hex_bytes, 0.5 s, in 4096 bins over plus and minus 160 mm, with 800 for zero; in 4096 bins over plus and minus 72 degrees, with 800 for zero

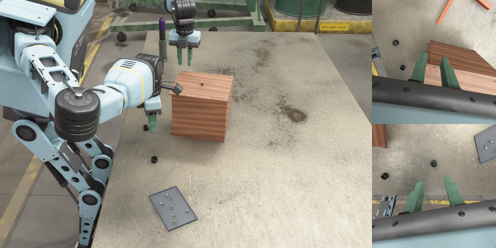R -107 718 950, 0 100 0, 21 0 -98, 40. L -4 669 1284, 1 100 0, 98 0 -22, 26. Base. Camera 881, 0 60 80, 100 0 0

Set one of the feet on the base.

7F47F8CBE800800800A37B6B537B13800800800C3A800800800
